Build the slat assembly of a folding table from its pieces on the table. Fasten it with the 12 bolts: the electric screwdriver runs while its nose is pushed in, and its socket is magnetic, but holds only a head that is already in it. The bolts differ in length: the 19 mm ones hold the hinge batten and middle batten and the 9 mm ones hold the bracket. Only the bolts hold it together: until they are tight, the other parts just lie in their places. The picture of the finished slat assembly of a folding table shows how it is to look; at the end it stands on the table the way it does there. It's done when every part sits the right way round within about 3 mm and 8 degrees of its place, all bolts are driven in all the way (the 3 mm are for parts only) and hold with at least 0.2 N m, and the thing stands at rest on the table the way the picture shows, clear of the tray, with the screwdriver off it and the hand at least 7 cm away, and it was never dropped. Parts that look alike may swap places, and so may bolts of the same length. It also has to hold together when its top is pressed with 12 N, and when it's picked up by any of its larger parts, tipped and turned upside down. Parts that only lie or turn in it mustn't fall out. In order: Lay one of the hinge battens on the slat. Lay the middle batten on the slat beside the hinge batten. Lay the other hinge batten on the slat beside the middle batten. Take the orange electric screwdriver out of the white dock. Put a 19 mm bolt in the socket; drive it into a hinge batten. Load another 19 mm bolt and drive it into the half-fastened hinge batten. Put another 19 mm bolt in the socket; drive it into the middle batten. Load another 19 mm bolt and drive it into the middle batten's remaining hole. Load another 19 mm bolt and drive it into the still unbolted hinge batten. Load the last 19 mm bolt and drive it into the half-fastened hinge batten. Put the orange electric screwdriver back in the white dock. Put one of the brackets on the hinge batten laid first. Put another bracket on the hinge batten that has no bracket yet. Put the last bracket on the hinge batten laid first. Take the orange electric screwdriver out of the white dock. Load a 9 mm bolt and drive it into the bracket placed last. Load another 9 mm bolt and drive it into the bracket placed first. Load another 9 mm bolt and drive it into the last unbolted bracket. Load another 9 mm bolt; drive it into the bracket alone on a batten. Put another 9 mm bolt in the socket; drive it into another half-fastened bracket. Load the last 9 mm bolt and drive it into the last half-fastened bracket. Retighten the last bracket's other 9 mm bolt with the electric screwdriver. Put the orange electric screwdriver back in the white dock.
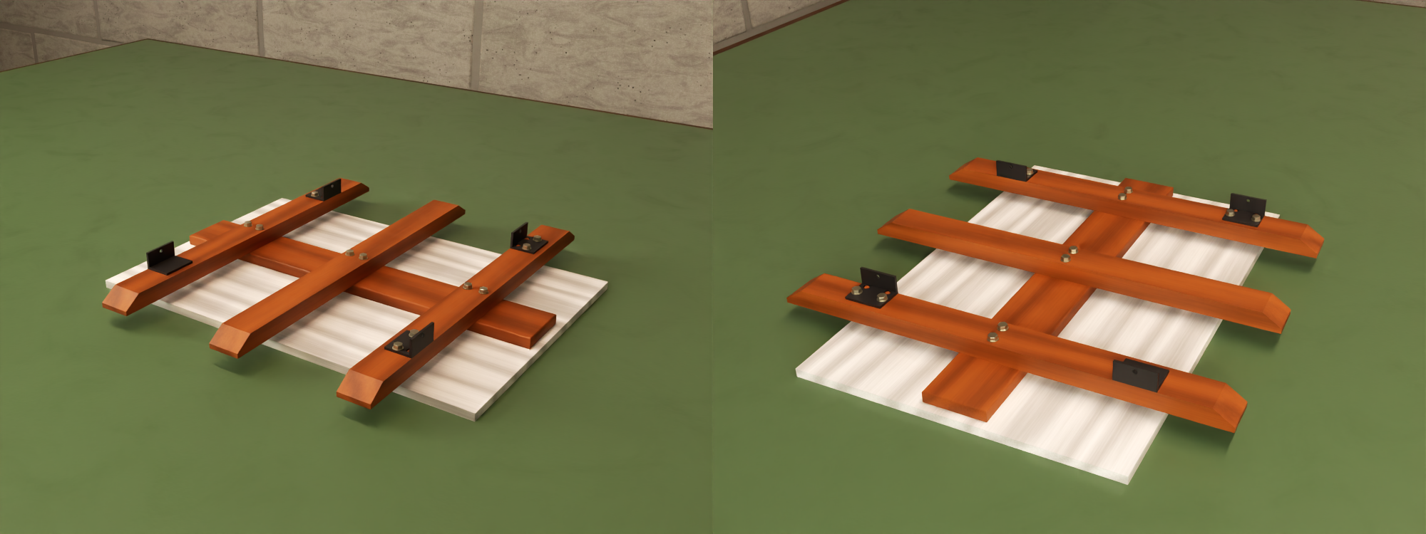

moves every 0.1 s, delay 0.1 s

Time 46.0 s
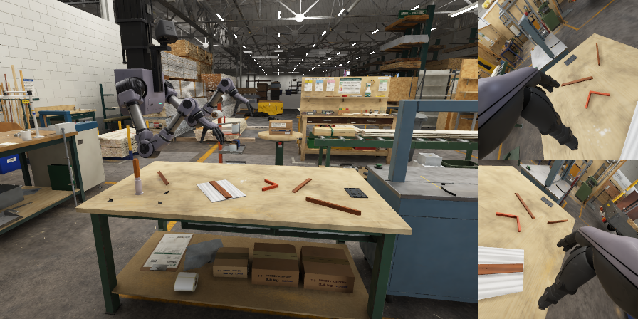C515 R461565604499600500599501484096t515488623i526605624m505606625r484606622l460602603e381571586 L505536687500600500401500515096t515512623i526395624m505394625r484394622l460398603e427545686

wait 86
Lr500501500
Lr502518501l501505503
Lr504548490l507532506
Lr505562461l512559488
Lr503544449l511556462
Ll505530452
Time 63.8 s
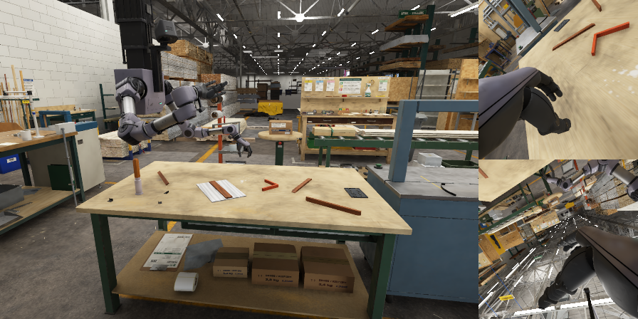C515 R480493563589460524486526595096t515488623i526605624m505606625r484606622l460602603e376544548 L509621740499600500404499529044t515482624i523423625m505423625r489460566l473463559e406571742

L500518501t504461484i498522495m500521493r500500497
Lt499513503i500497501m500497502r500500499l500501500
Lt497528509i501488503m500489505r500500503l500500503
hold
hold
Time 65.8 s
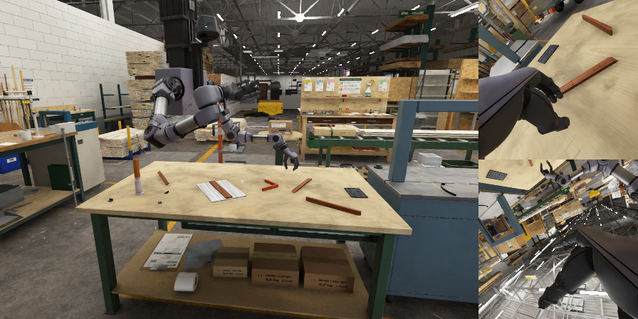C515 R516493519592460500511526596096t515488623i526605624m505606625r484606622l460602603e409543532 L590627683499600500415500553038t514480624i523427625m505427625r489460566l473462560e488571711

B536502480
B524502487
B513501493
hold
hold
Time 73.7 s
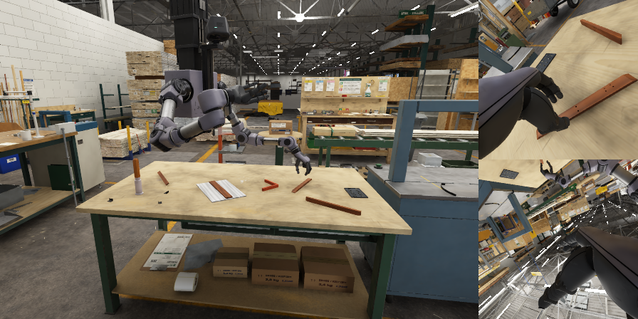C515 R521497509592460495516526595096t515488623i526605624m505606625r484606622l460602603e417546527 L604631669499600500418499557038t514480624i523427625m505427625r489460566l473462560e506574700

L505521497
L506531497
L506533497
L503527499
L500518499
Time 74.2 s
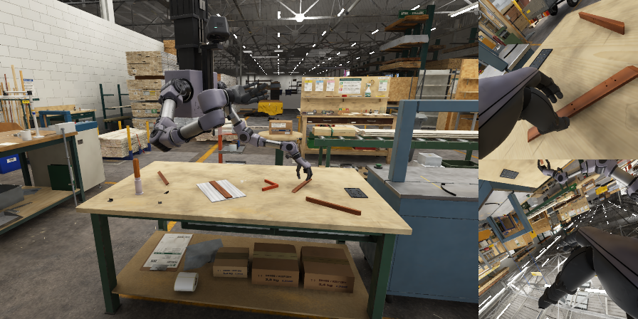C515 R521496509592460495516526595096t515488623i526605624m505606625r484606622l460602603e417546527 L606641668499600500418499557038t514480624i523427625m505427625r489460566l473462560e511571696

L499511500
L499509500
L500505501
L500502500
hold
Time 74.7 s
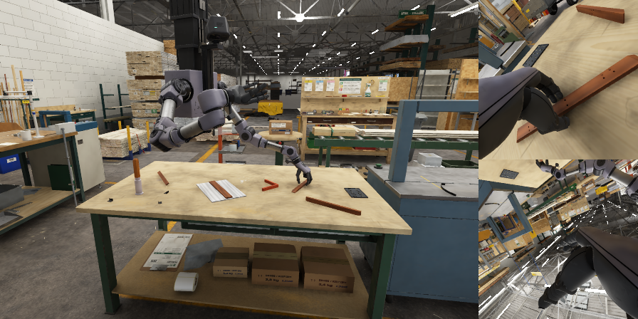C515 R521497509592460495516526595096t515488623i526605624m505606625r484606622l460602603e417546527 L606648668499600500418499557038t514480624i523427625m505427625r489460566l473462560e513570693

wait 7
Lt501497500i500503500m500503500
Lt501494500i500505500m500505500
Li499505500m500505500
Lt500495500i499505500m500505500
Lt500496500i499505500m500505500
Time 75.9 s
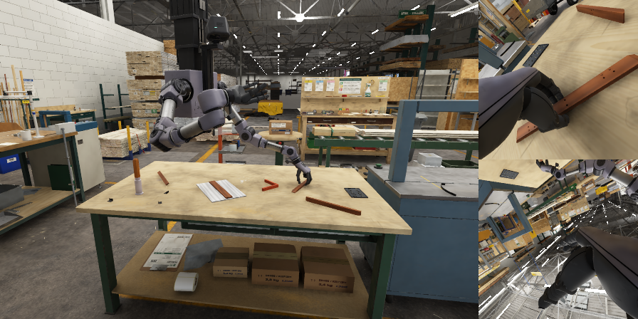C515 R521497509592460495516526595096t515488623i526605624m505606625r484606622l460602603e417546527 L606648668499600500418499557029t515475624i522431625m505431626r489460566l473462560e513570693

Lt500496500i499506500m500506500
Lt500496500i499506500m500506500
Lt500498499i500502499m500501499
Lt500493498i500503499m500502498r500500499l500500499
Lt501488496i500504498m500504497r500500497l500500497
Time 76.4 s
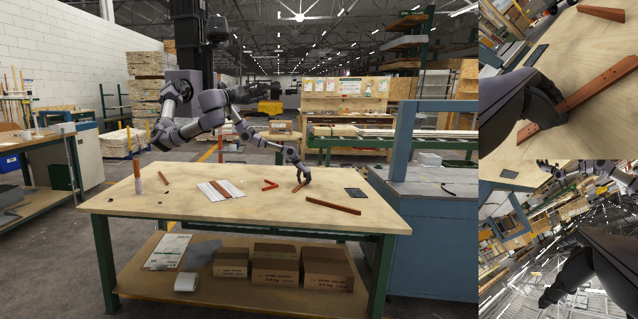C515 R521496509592460495516526595096t515488623i526605624m505606625r484606622l460602603e417546527 L606648668499600500418500557021t515473625i522436626m505437626r489460566l473462560e513570693

Lt501487497i500505499m500505498
Li499506498m500506498r500500497
Lr500500497l500500498
Li499507498l500500498
Lr500500497l500500498
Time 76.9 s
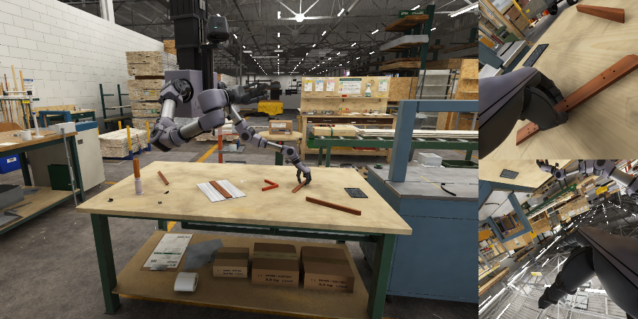C515 R521497509592460495516526595096t515488623i526605624m505606625r484606622l460602603e417546527 L606648668499600500418499557020t515471624i522436625m505436625r489460562l473462557e513570693

Ll500500498
Lr500499497l500499498
Lr500499497l500499498
Ll500499498
Lr500499498l500499498
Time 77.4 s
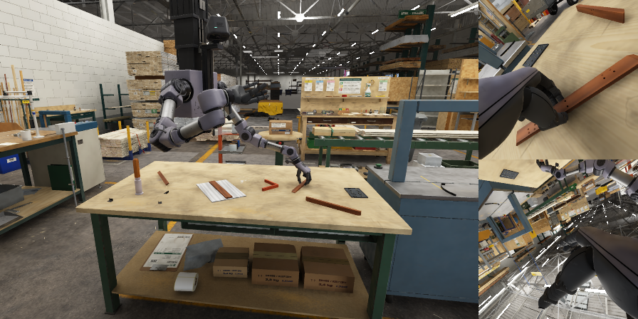C515 R521497509592460495516526595096t515488623i526605624m505606625r484606622l460602603e417546527 L606648668499600500418499557020t515471624i522436625m505436625r488459557l473462553e513570693

hold
Lr500499499l500499499
Ll500499499
Lr500499500
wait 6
L500497500
L501485500
L500472501
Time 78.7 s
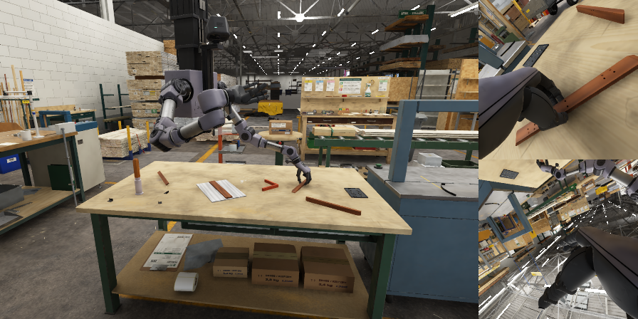C515 R521497509592460495516526595096t515488623i526605624m505606625r484606622l460602603e417546527 L606647668499600500418499557020t515471624i522436625m505436625r488457556l472460551e513570693

L490463502500501500500
L476464503
L460476503
L451489503
L445495503500501501500
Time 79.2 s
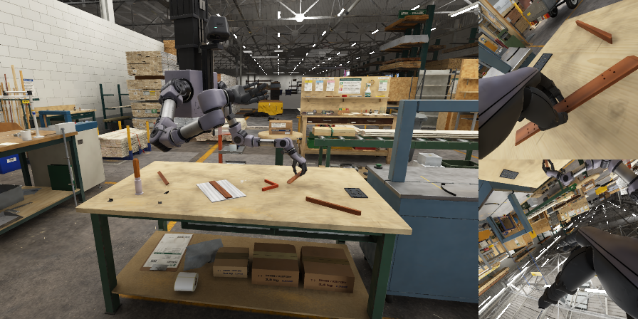C515 R521497509592460496516526595096t515488623i526605624m505606625r484606622l460602603e417546527 L595632669500600500418500557020t515471624i522436625m505436625r488457556l472460551e500577702

L445496501
L444496501500501500500
L444497502
L444497504500501501500
L446497504
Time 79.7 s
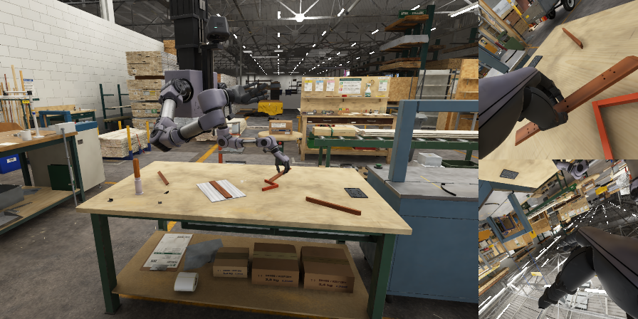C515 R521497509592460496516526595096t515488623i526605624m505606625r484606622l460602603e417546527 L567629670501600500419500558020t515471624i522436625m505436625r488457556l472460551e474583710

L446496502
L446496500500501501500
L451497500
L460498502
L478499502
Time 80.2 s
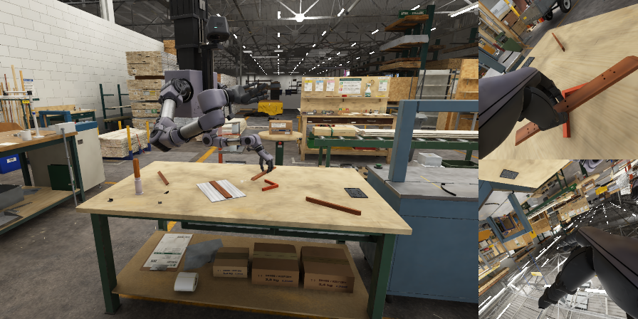C515 R521497509592460496516526595096t515488623i526605624m505606625r484606622l460602603e417546527 L541627670500600501419500559020t515471624i522436625m505436625r488457556l472460551e448581711

hold
Lm500505499
L500500500
L499500500
Lm500505498 B498499497
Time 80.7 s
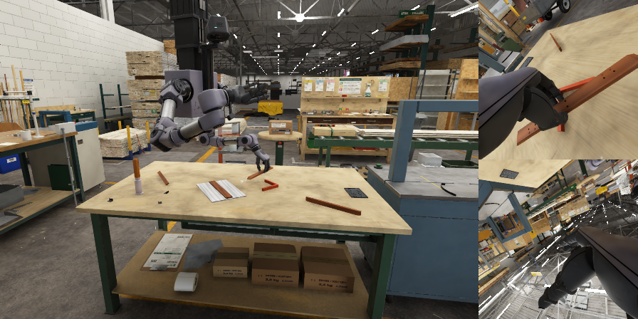C515 R521497509592460495516526595096t515488623i526605624m505606625r484606622l460602603e417546527 L537627671500600501419499559020t515471624i522436625m505436626r488457556l472460551e442580711

B492495486
B484490471
B474484456
B466480443
B460476433
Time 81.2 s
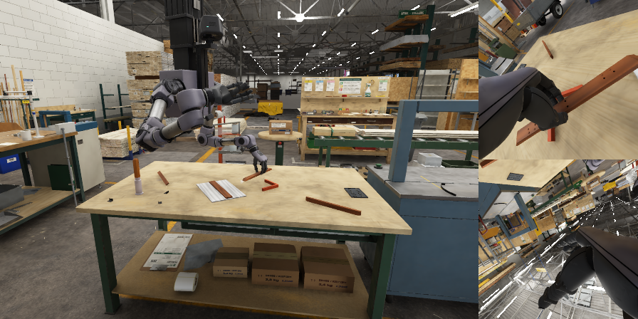C515 R499496501591460487525526593096t515488623i526605624m505606625r484606622l460602603e402546528 L530627660500600501425499566020t515471624i522436625m505436626r488457556l472460551e439580709

B457475426
Lt502488497 B455474423
B455475423
B457476427
B461478434
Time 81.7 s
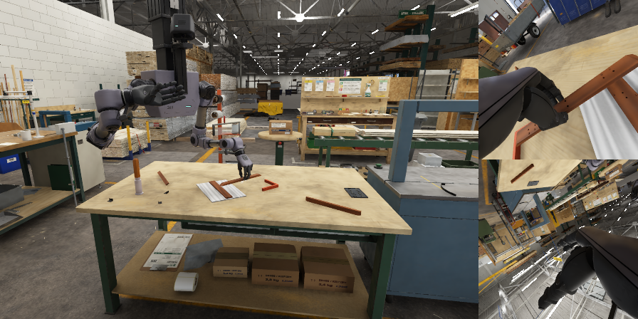C515 R431497489584461464548526584096t515488623i526605624m505606625r484606622l460602603e345546539 L502627634500600501445499584019t516471624i522436625m505437625r488457556l472460551e428580705

Lt501488497 B467481444
B475485456
B484490471
B493495486
hold
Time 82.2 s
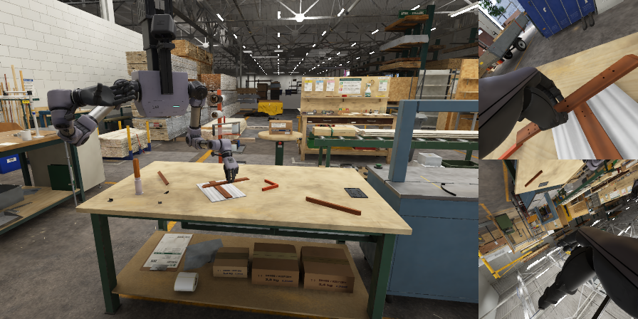C515 R389497491577460451561526575096t515488623i526605624m505606625r484606622l460602603e308546557 L482627623500600501460499591019t516471624i522436625m505437625r488457556l472460551e420580704

hold
hold
hold
hold
hold
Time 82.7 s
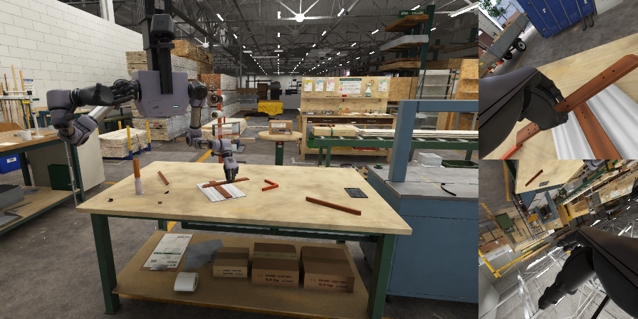C515 R389496490577460451561526575096t515488623i526605624m505606625r484606622l460602603e307546557 L483627623500600501460499591019t516471624i522436625m505437625r488457556l472460551e420580704

hold
hold
Lt500488497
hold
hold
Lt501488497
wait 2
Lt502488497
hold
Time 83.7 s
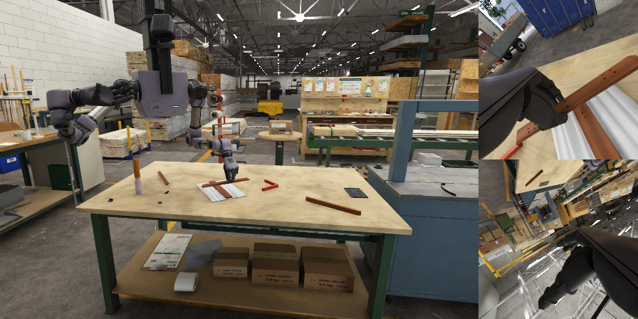C515 R389497490577460451561526575096t515488623i526605624m505606625r484606622l460602603e307546557 L483627623500600501460499591019t515471624i522436625m505436626r488457556l472460551e420580704

hold
hold
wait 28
L500503500
L499513502
L498524503499500500500
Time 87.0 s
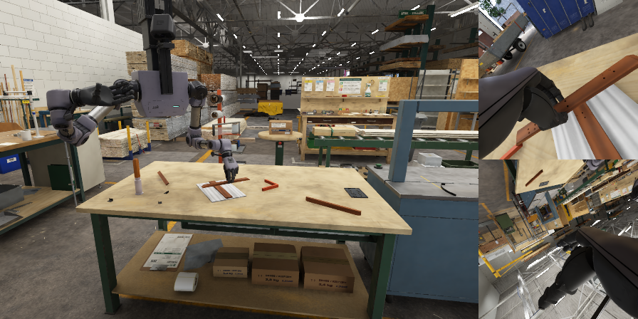C515 R389497490577460451561526575096t515488623i526605624m505606625r484606622l460602603e307546557 L483627623500600501460499591019t515471624i522436625m505436625r488457556l472460551e420580704

L496533503
L496534502499500500500
L497525501
L498515501
hold
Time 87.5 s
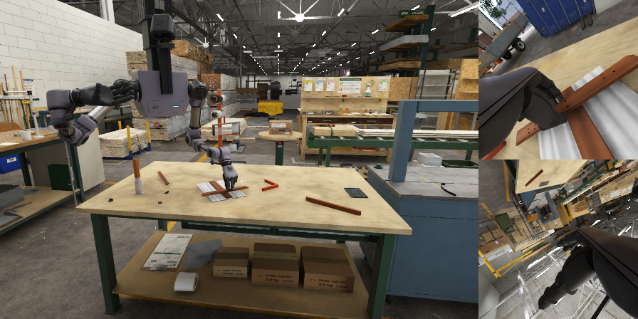C515 R389497490577460451561526575096t515488623i526605624m505606625r484606622l460602603e307546557 L481642624500600500460500592019t515471624i522436625m505436625r488457556l472460551e419580705

hold
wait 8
Lt501488497
L501501500
L501503500500501501500
L502504500
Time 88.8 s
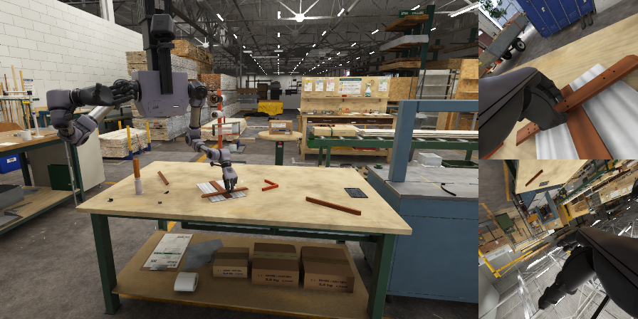C515 R389497490577460451561526575096t515488623i526605624m505606625r484606622l460602603e307546557 L481643624500600499460500592019t515471624i522436625m505436625r488457556l472460551e419580705

L501503500
L500502500
hold
L500501500m500507497
L500501500i500506498m500506498
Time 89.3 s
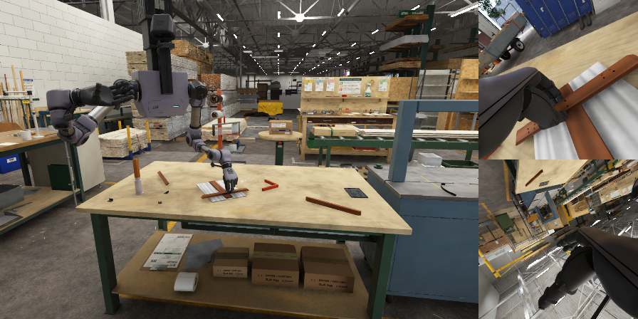C515 R389497491577460451561526575096t515488623i526605624m505606625r484606622l460602603e307546557 L481645624499600500460500592015t515468624i522438625m505438625r488457556l472460551e420580705

hold
L500501500t501490497i500505499
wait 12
Lt500492498i500504499m500504499
Lt500497499i500502499m500502499
Lt500501500i500499500m500499500
L500502500
Li500499500m500499500
Lt500501500i500499500m500499500
Lt500502500i500497500m500498500
Lt500507500i501492500m500493500r500501502l500501502
Lt500512500i501488500m500491500r500502506l500501504
Lt500514500i501488500m500492500r500503507l500501505
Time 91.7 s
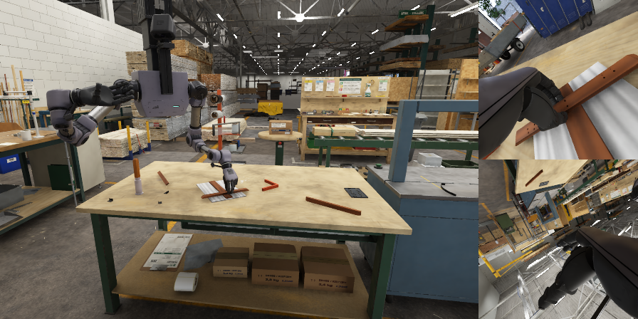C515 R389497490577460451561526575096t515488623i526605624m505606625r484606622l460602603e307546557 L482645624499600500460500592021t515471624i522435625m505435625r488457556l472460551e420580705

Lt500512500i501491500r500502506l500501505
Lt500508501i501494500r500501504l500501504
L500500500t500503501i500495500r500500503l500501504
L500496500t500499501i500500501
L500491501t500489499i500505500m500504499l500500501
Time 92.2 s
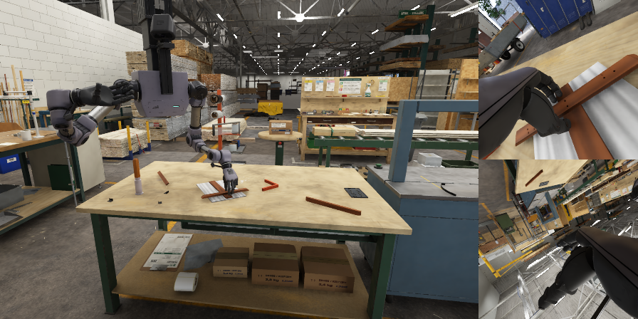C515 R389496490577460451561526575096t515488623i526605624m505606625r484606622l460602603e307546557 L482645623499600500460500592046t515485624i523421625m505427625r489460565l473462558e420580705

L502483502t501475495i499513499m500510497r500500497l500500498
L504477502t503464489i499518497m500516495
L505475502t500506501i500500501m500496501r500500501l500500501
L505476501m500490503
L504483501
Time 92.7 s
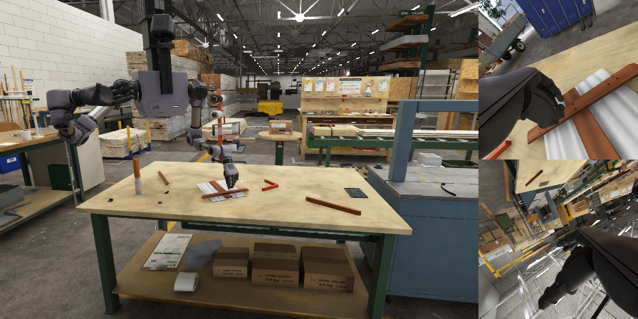C515 R389497491577460451561526575096t515488623i526605624m505606625r484606622l460602603e307546557 L483636624499600499460500592005t517457619i522435624m505438622r489460563l473462558e421580707

hold
hold
hold
hold
hold
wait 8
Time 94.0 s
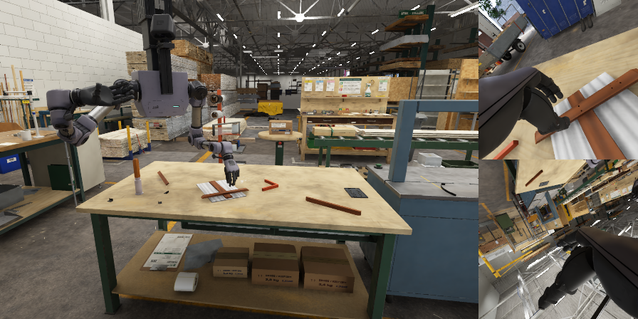C515 R389497490577460451561526575096t515488623i526605624m505606625r484606622l460602603e307546557 L484632625499600500460500592038t515480624i523426626m505427625r489460566l473462560e423579708

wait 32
L502500500501498501500
L510500502503492504500
L519500504506485507500
L528500507508478509500
L533500509509473510500
L537500510510470509500
